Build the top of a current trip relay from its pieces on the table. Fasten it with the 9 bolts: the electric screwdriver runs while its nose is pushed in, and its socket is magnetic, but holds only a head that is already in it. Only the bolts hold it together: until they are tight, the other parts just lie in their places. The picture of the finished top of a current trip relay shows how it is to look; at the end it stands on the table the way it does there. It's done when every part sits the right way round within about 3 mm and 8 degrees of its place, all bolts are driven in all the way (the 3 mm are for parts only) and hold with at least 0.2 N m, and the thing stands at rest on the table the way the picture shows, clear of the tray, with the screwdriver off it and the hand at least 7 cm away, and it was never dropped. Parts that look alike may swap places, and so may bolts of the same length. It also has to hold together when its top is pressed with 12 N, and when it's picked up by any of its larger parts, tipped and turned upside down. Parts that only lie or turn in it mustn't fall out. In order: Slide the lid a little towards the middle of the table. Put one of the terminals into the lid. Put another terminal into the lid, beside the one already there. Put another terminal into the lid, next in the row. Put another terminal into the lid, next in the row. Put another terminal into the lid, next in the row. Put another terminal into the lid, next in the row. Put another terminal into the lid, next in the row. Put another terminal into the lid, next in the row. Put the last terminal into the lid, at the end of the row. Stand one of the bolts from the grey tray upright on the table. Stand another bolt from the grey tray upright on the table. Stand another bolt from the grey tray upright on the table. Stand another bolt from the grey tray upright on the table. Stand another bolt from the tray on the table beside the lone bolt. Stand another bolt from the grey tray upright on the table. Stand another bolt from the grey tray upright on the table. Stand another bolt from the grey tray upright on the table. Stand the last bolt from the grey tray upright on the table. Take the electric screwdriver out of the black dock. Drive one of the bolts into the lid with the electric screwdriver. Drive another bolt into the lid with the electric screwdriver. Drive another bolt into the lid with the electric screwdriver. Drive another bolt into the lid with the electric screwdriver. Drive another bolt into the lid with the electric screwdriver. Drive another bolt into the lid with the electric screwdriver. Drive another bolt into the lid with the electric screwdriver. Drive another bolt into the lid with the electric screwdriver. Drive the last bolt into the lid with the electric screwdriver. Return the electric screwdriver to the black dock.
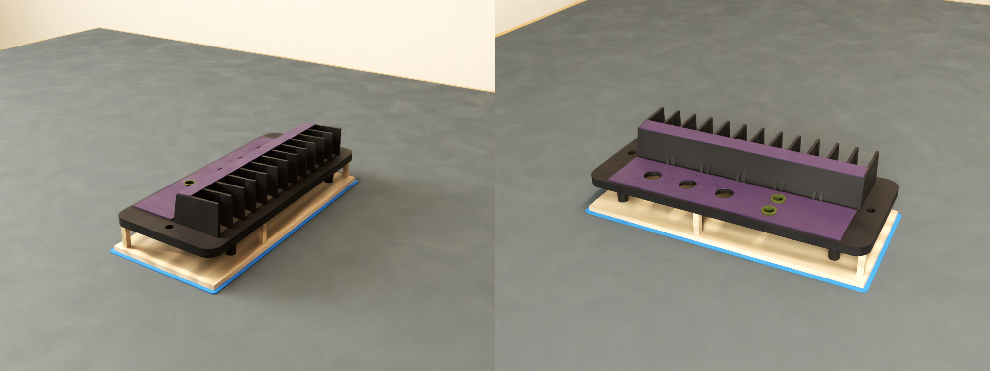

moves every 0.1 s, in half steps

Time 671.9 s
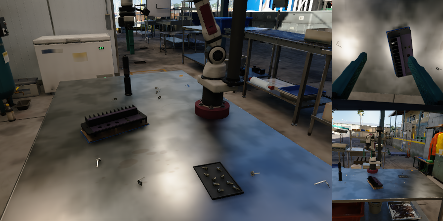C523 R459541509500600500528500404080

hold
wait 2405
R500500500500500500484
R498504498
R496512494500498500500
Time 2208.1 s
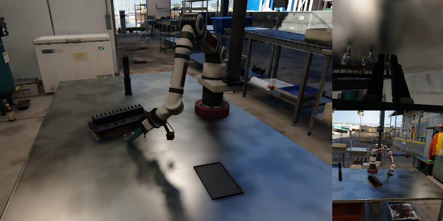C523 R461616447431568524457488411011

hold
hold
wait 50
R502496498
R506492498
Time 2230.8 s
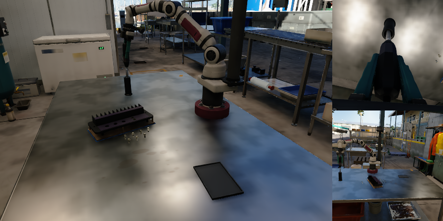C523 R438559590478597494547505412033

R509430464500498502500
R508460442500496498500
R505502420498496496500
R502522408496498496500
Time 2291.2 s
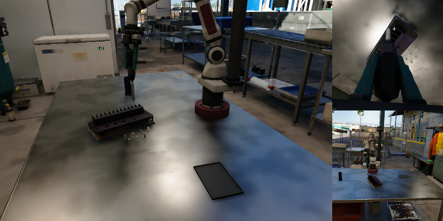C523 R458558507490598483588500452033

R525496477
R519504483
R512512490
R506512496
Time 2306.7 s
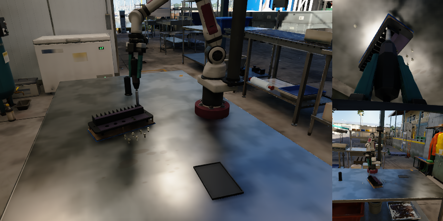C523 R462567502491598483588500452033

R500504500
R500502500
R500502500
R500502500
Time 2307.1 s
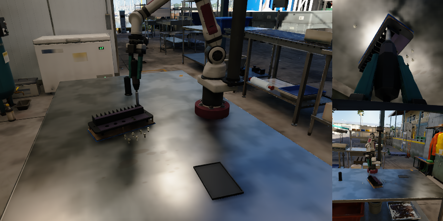C523 R462568502491598483588500452033

R500502500
R500502500
hold
hold
R500498500
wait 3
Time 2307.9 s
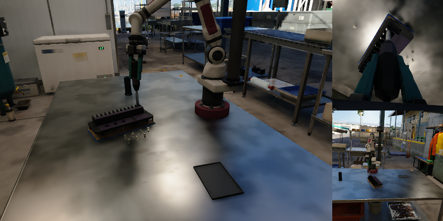C523 R462569502491598483588500452033

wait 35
R500500500
R500502500
R500504500
R500506500
R500506500
R502506500
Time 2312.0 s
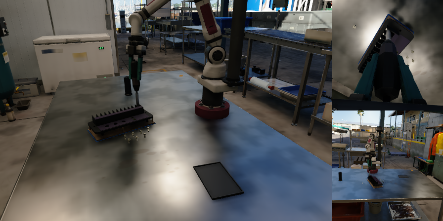C523 R462570502491598483588500452033

hold
R500506500
hold
hold
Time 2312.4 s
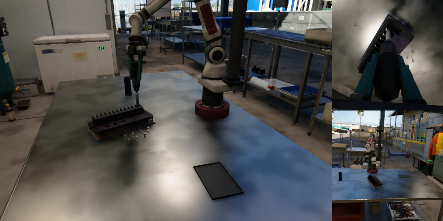C523 R462570502491598483588500452033

hold
R500506500
hold
R500506500
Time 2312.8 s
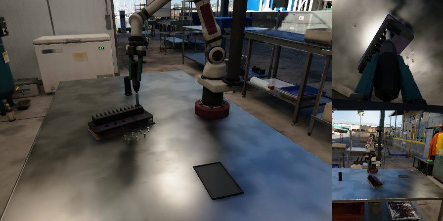C523 R462570502491598483588500452033

hold
R502506500
hold
R500506500
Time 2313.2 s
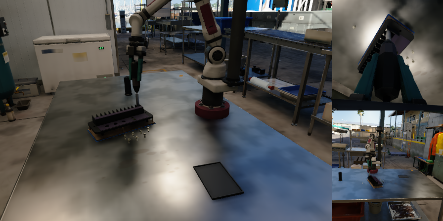C523 R463570502491598483588500452033

hold
R500506500
hold
R500506500
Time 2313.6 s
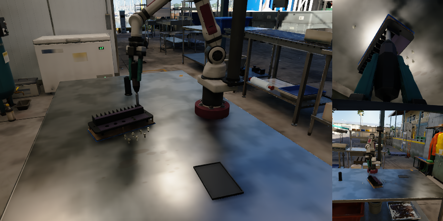C523 R462571502491598483588500452033

hold
R500506498
hold
hold
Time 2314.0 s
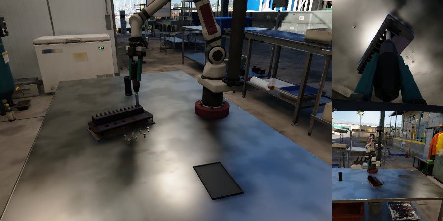C523 R462571502491598483588500452033

hold
R500506500
hold
hold
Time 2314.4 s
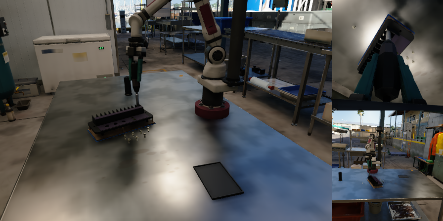C523 R462571502491598483588500452033

R502506500
hold
hold
hold
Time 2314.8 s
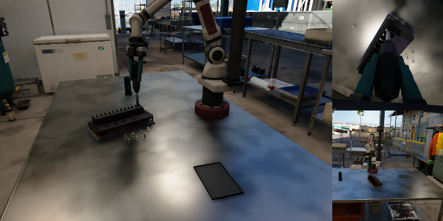C523 R462571502491598483588500452033

hold
hold
hold
hold
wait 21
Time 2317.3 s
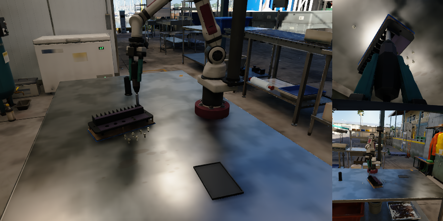C523 R463571502491598483588500452033

hold
hold
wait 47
R500502500
R500498500
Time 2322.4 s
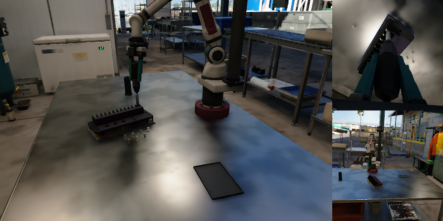C523 R462571502491598483588500452033

R500490500
R500482500
R500464500
R498454500
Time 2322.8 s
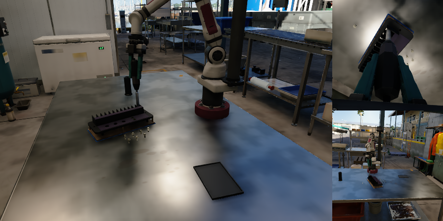C523 R462567502491598483588500452033

R478460509
R453472522
R437494528
R431514531
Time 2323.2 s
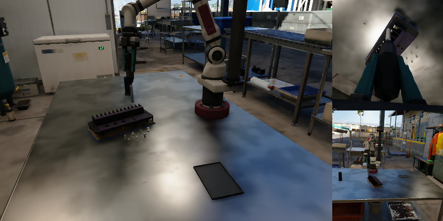C523 R454561506492598483588499452033

R435524531
R445524526
R459522520
R469518515
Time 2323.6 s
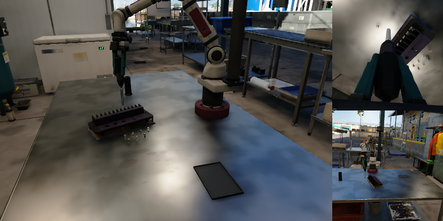C523 R442567511492598483588499452033

R476516511
R482514507
R488512504
R492508504
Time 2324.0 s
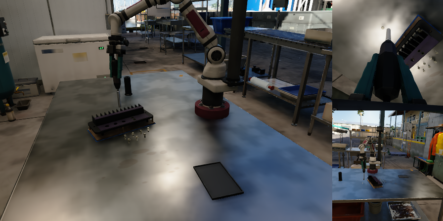C523 R438570513491598483588500452033

R496504502
hold
hold
hold
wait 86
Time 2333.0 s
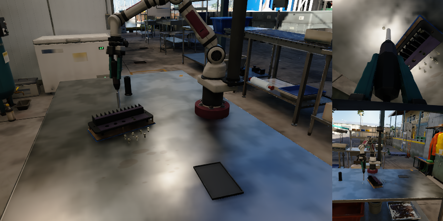C523 R438571513491598483588500452033

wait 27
R498498502500502500500
R498498502500506500500
R494500502500512500500
R492502502500518500500
